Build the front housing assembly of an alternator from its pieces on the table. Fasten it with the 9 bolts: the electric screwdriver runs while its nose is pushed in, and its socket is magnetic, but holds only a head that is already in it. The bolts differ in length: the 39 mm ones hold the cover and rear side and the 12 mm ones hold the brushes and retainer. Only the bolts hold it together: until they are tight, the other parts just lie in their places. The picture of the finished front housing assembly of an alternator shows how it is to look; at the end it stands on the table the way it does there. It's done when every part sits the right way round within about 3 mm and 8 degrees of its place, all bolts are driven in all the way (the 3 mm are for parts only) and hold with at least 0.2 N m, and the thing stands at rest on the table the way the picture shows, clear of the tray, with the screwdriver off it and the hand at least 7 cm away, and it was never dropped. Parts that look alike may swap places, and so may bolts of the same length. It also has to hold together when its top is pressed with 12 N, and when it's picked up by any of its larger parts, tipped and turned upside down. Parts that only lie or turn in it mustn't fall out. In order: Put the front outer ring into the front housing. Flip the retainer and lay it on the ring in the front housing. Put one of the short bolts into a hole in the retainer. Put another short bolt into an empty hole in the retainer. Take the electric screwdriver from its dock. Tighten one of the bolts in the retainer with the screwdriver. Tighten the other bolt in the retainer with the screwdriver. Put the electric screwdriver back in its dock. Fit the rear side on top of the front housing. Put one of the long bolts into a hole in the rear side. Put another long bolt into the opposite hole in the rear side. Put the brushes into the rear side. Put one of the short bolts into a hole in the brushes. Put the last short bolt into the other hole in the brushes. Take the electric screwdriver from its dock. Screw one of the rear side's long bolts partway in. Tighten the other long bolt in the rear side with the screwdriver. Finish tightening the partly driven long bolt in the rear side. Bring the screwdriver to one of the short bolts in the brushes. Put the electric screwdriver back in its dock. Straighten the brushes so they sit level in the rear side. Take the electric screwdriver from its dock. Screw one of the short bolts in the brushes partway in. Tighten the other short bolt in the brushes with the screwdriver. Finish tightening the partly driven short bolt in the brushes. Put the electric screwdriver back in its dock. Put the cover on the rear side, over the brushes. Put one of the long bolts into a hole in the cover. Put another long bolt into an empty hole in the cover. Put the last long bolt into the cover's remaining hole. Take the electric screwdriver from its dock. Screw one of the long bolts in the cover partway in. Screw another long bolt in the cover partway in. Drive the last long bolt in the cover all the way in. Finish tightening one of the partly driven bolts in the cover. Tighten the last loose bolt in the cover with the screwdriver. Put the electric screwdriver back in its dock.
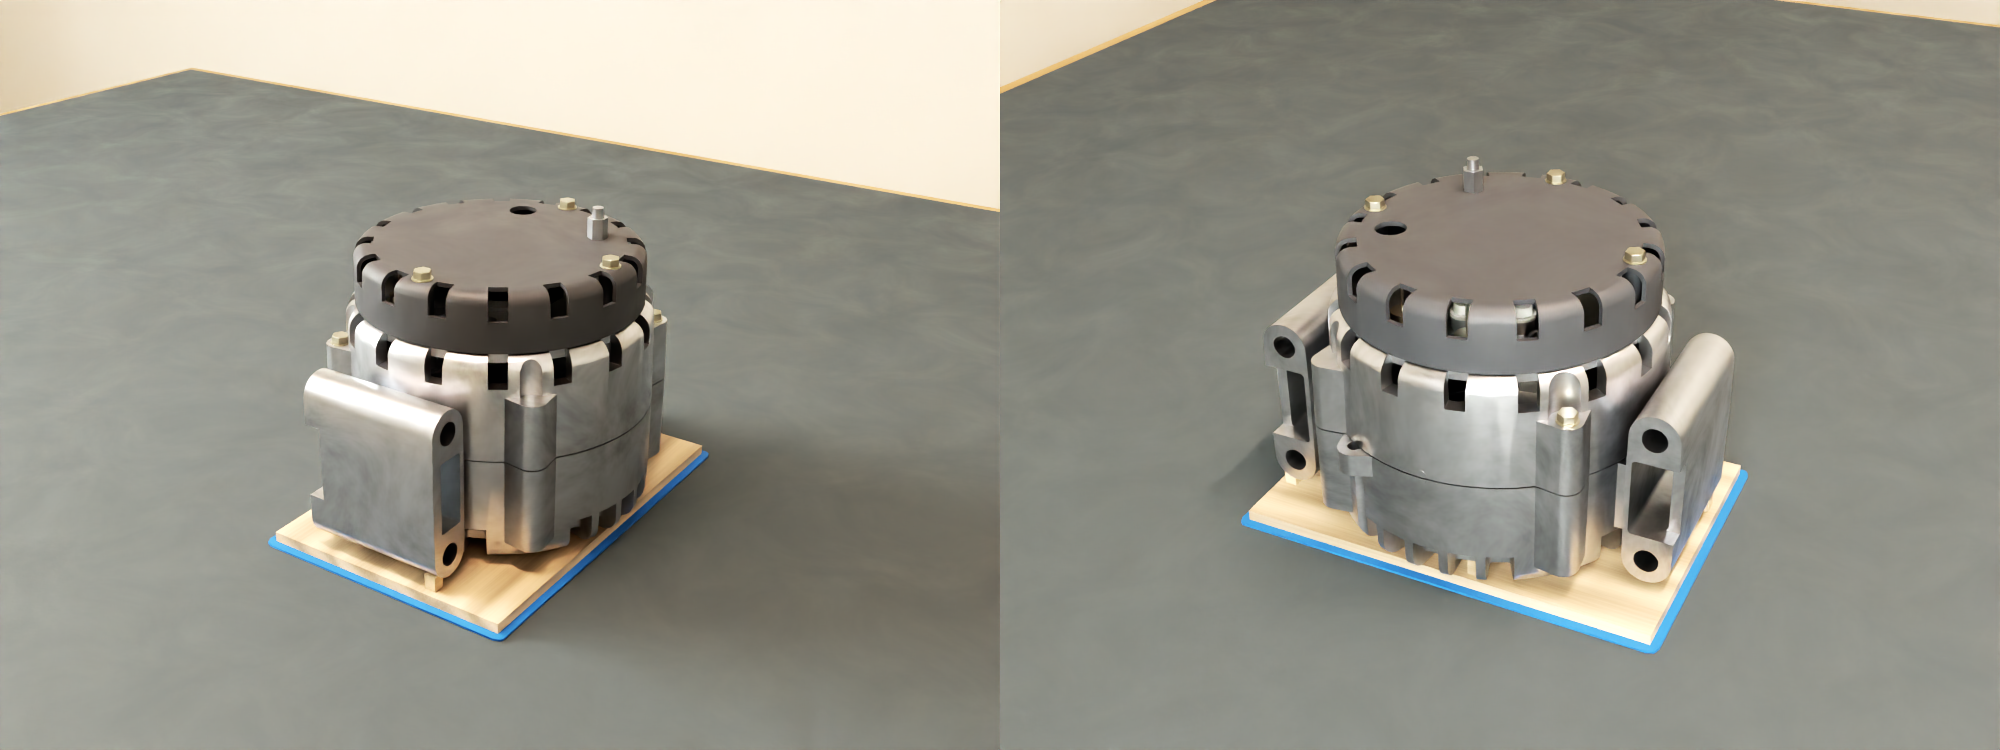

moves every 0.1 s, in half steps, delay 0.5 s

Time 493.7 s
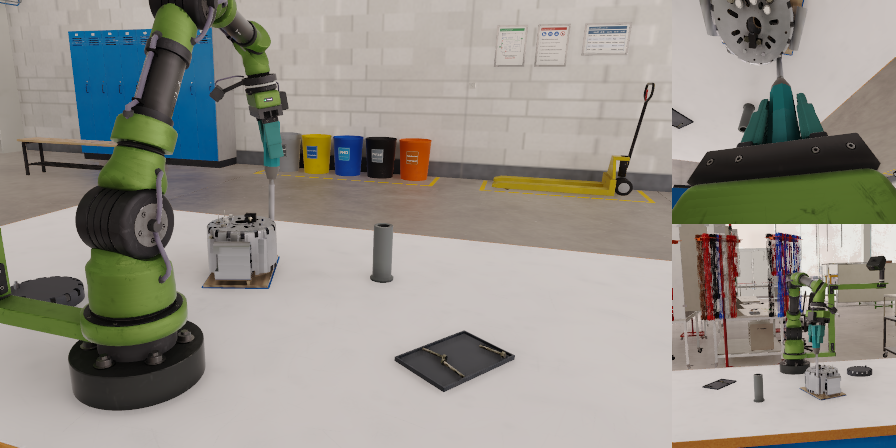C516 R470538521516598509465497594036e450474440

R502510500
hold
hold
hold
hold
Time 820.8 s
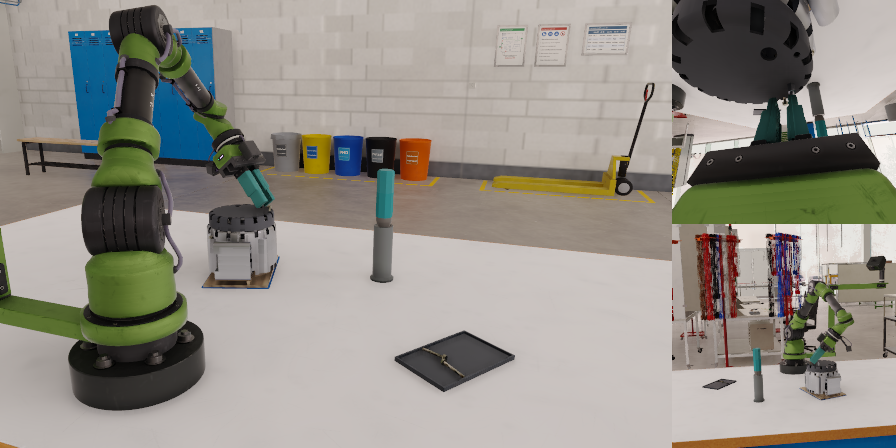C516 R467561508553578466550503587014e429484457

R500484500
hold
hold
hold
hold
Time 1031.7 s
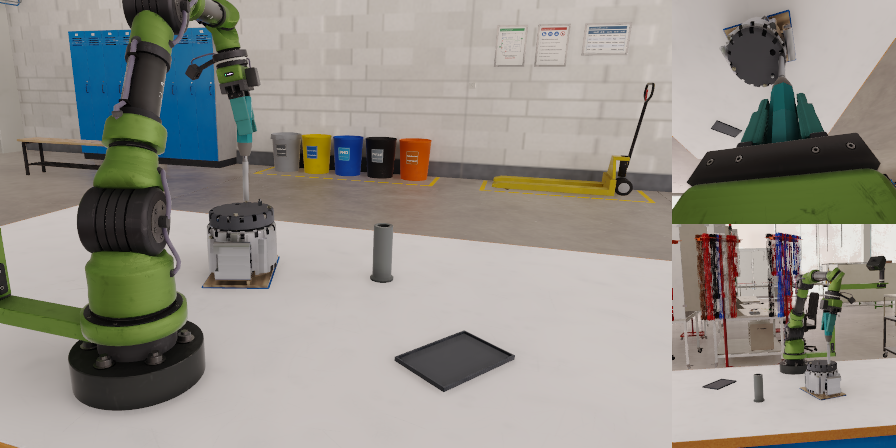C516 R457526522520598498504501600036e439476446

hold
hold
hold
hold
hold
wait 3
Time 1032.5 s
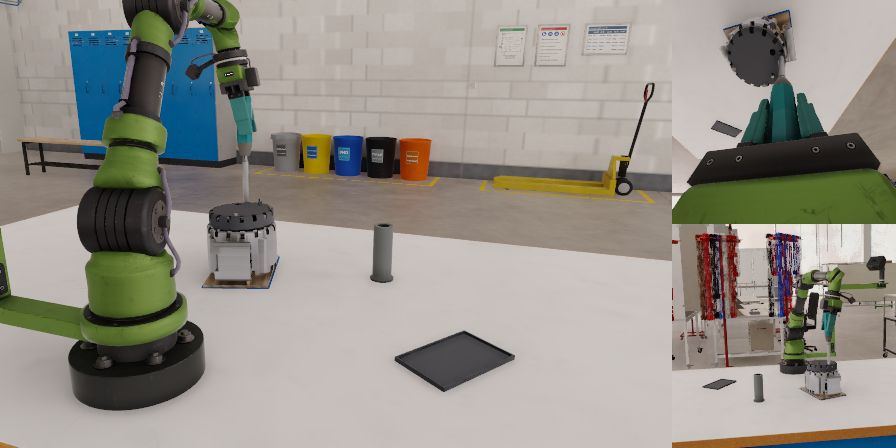C516 R457526522520598498504501600036e439476446

hold
hold
hold
hold
hold
hold
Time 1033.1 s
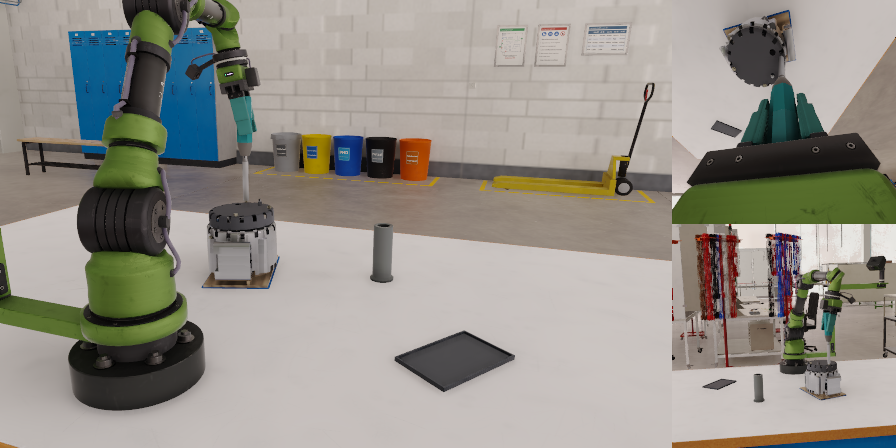C516 R457526522520598498504501600036e439476446

hold
hold
hold
hold
hold
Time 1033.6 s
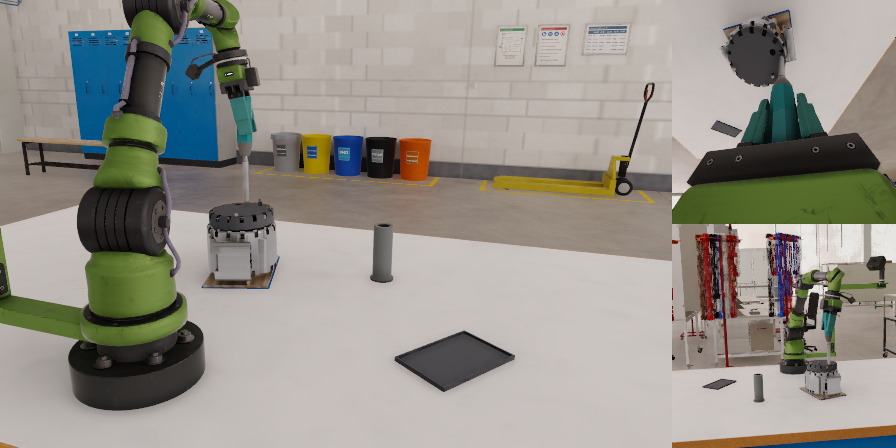C516 R457526522521598498504501600036e439476446

hold
hold
hold
hold
hold
hold
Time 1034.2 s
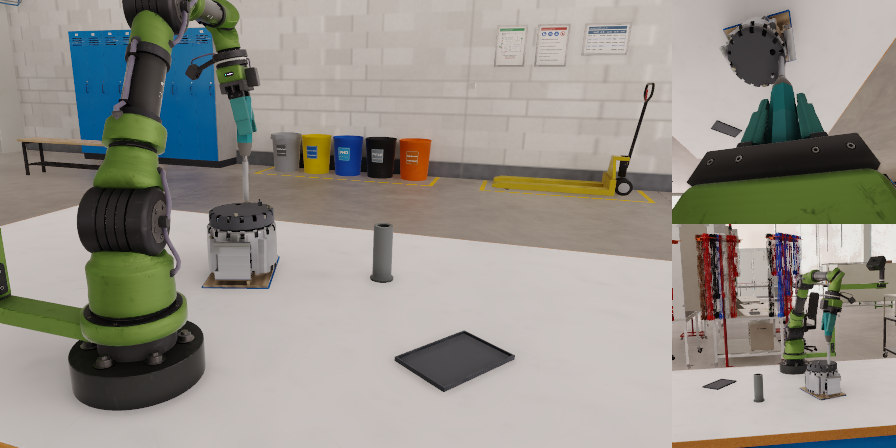C516 R457526522521598498504501600036e439476446

hold
hold
hold
hold
hold
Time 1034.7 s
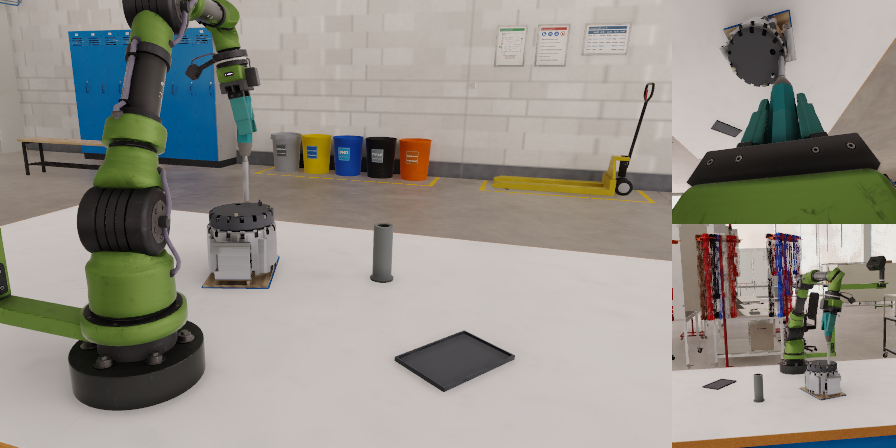C516 R457526522521598498504502600036e439476446

hold
hold
hold
hold
hold
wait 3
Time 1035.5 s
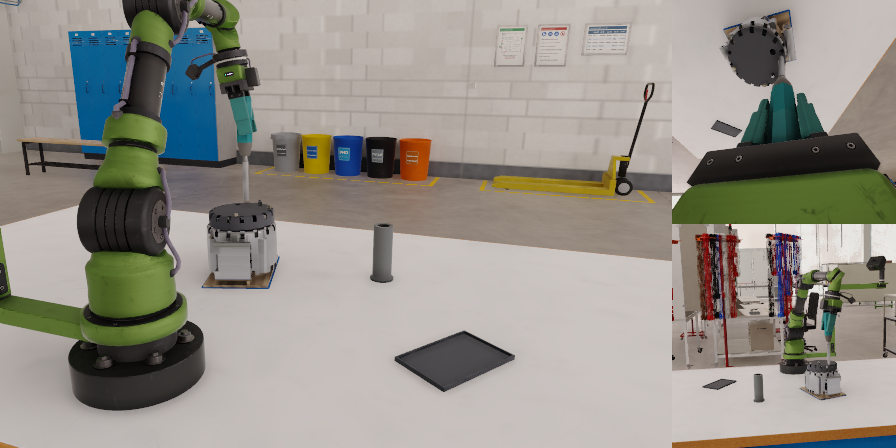C516 R457526522521598498504501600036e439476446

hold
hold
hold
hold
hold
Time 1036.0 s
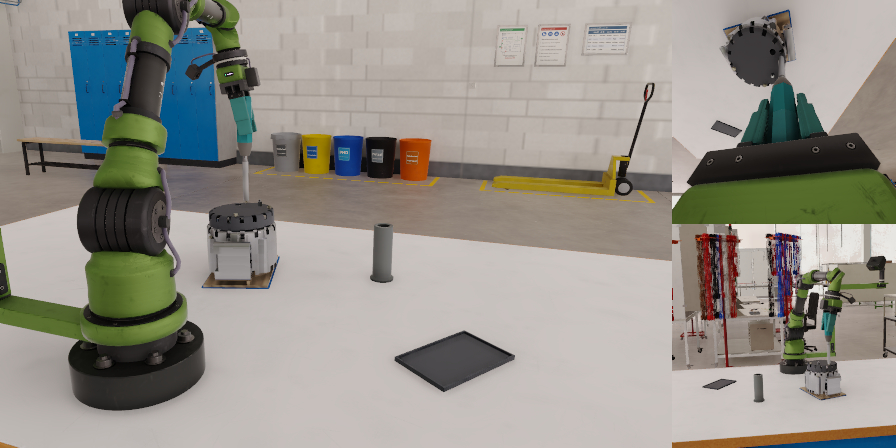C516 R457526522521598498504501600036e439476446

hold
hold
hold
hold
hold
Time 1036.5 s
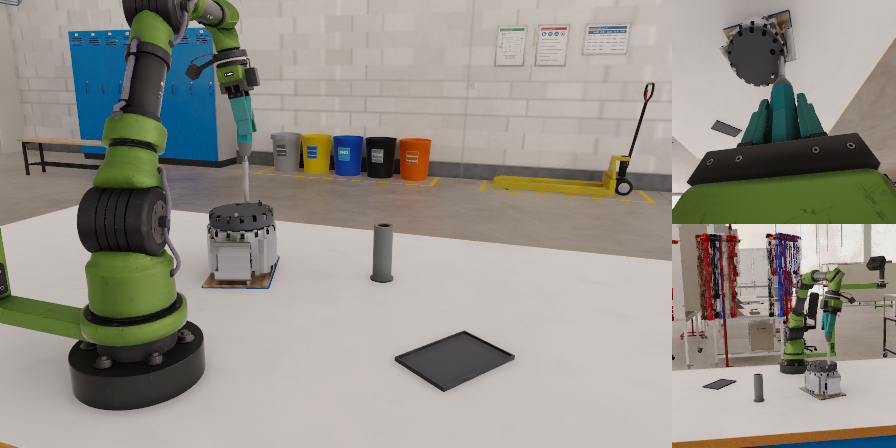C516 R457527522521598498504502600036e439476446

hold
hold
R500504498
R500506498
hold
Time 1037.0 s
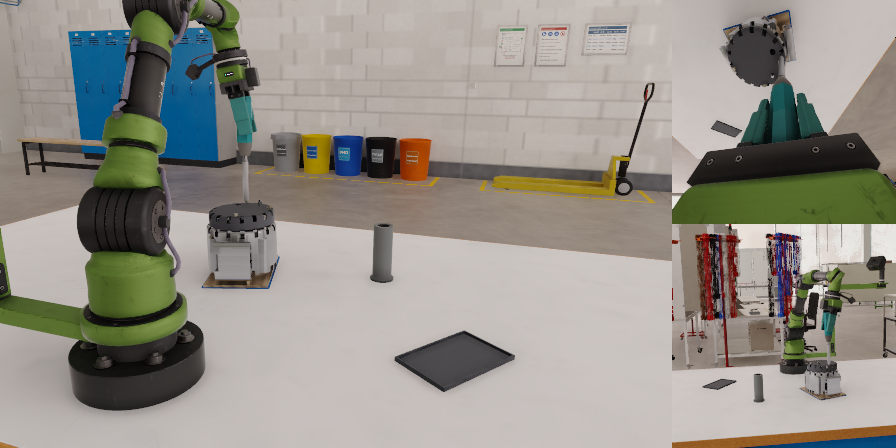C516 R457526522520598498504501600036e439476446

R500508500
hold
R500508500
hold
hold
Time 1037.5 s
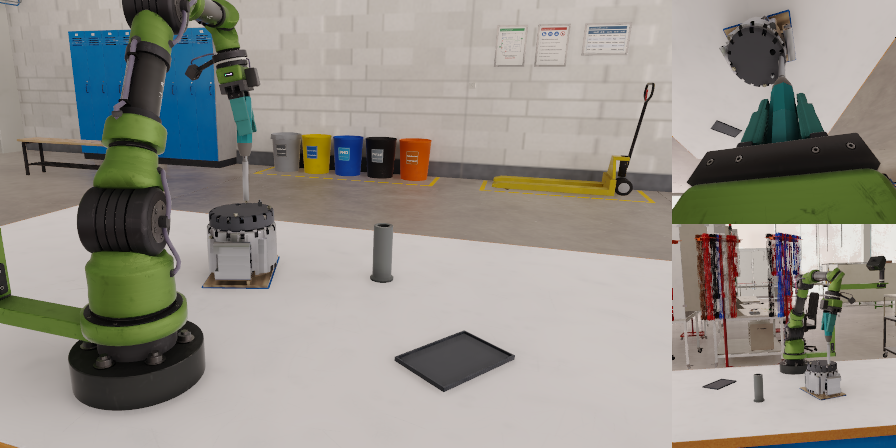C516 R457527522521598498504501600036e439476446

hold
hold
hold
hold
hold
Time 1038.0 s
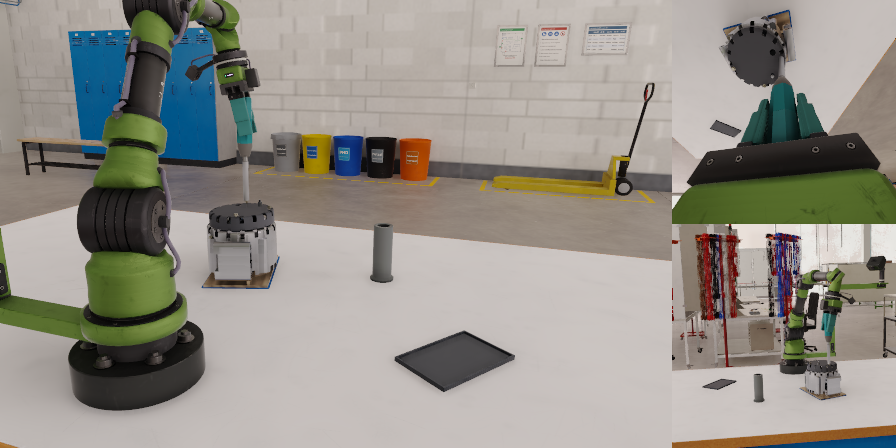C516 R457527522521598498503502600036e439476446

R500506498
hold
hold
hold
hold
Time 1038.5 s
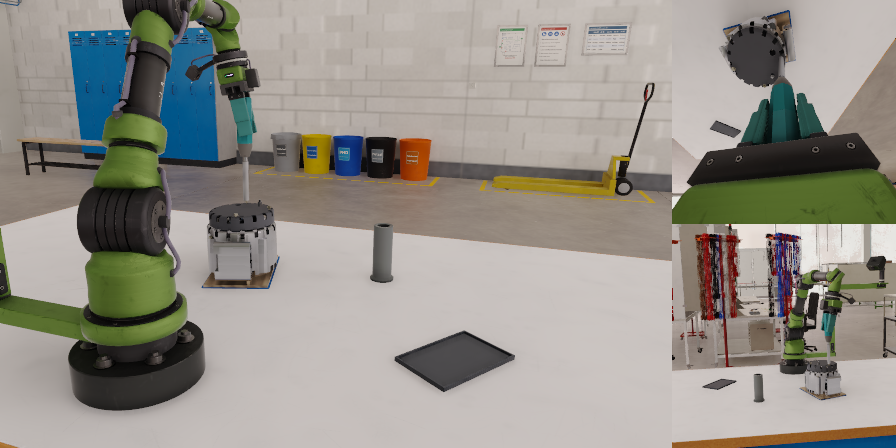C516 R457527522520598498503501600036e439476446

hold
hold
hold
hold
hold
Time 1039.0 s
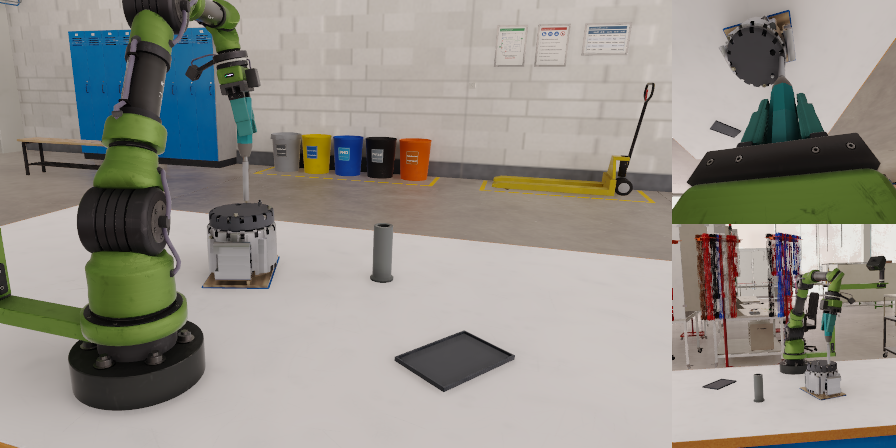C516 R457527522520598498503501600036e439476446

hold
hold
hold
R500504500
R498500500
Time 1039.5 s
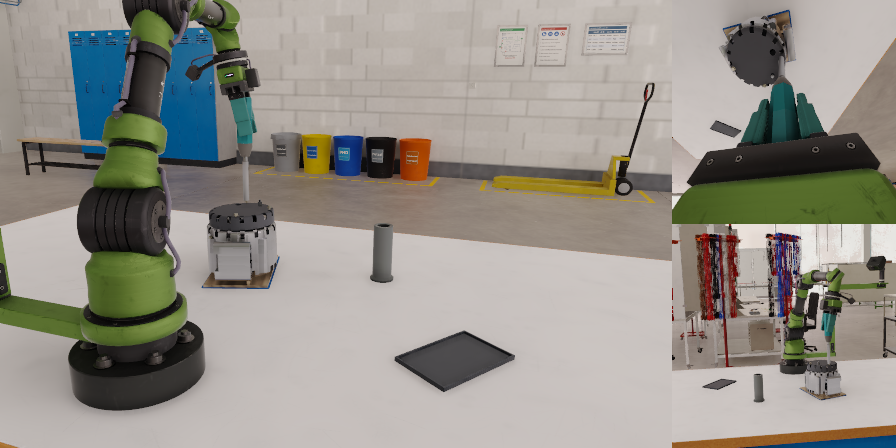C516 R457527522520598498503501600036e439476446

hold
hold
hold
hold
hold
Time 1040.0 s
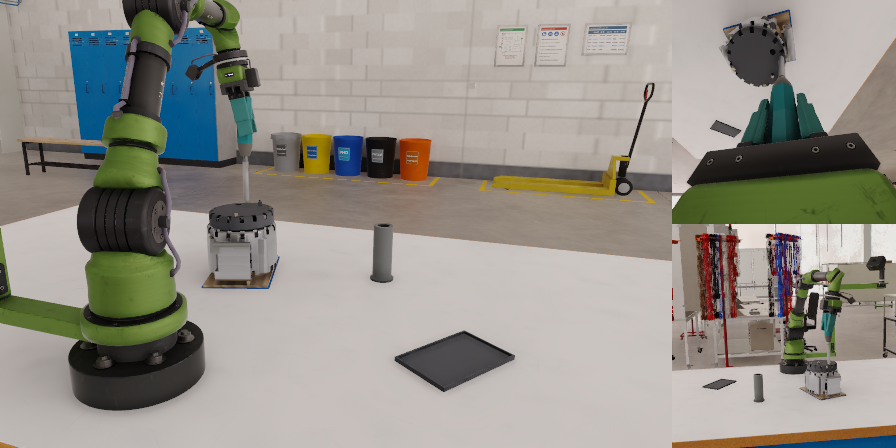C516 R457527522520598498503501600036e439476446

hold
hold
hold
hold
hold
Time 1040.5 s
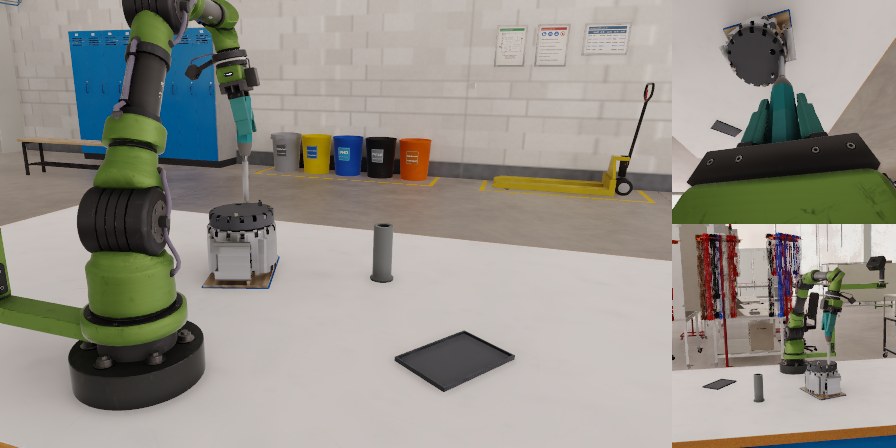C516 R457527522521598498504502600036e439476446

hold
hold
hold
hold
hold
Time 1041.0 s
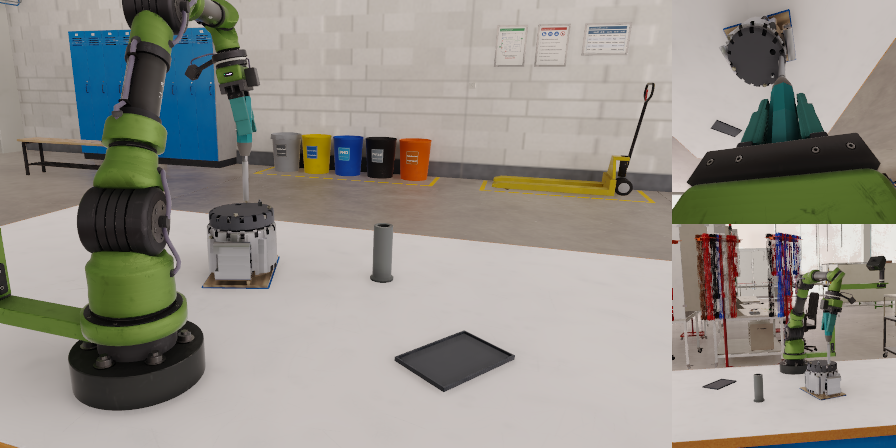C516 R457527522521598498504502600036e439476446

hold
hold
hold
hold
hold
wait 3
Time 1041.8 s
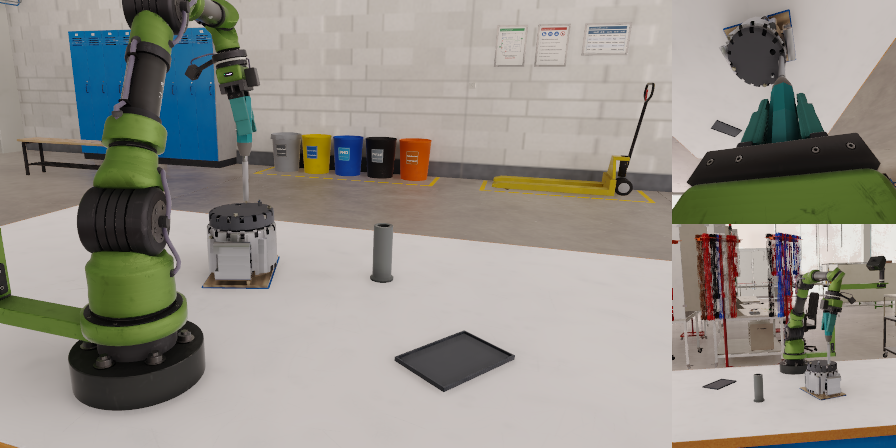C516 R457527522521598498504502600036e439476446

hold
hold
hold
hold
R500502500
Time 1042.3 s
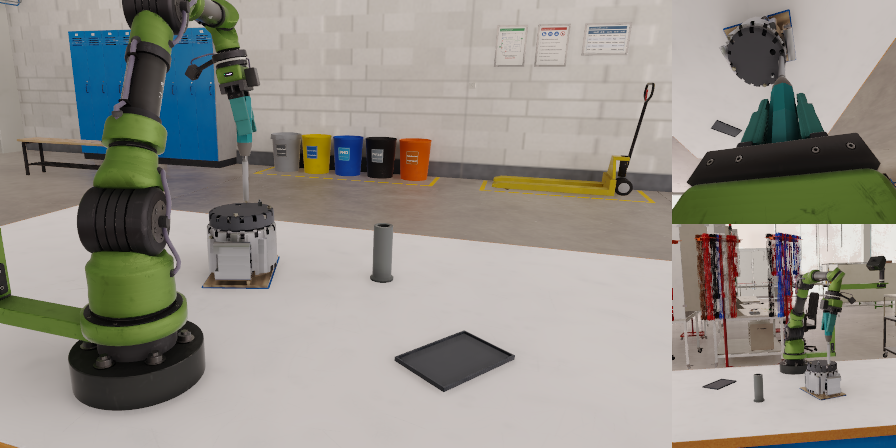C516 R457527522521598498504502600036e439476446

R500500498
R500498498
R502496498
R502494498
hold
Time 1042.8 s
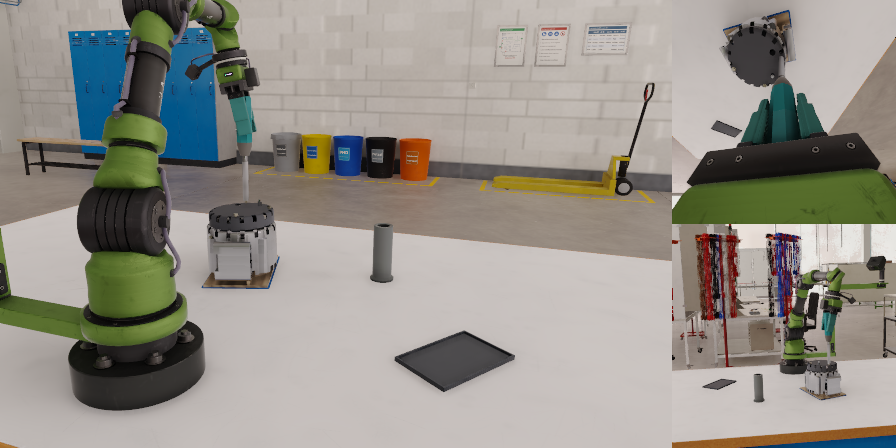C516 R457527522521598498504501600036e439476446

hold
hold
hold
hold
hold
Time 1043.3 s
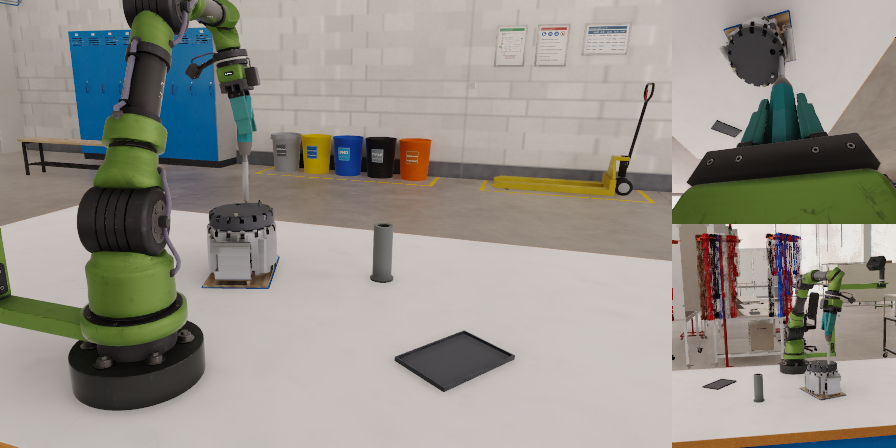C516 R457526522520598498504502600036e439476446

hold
hold
hold
hold
hold
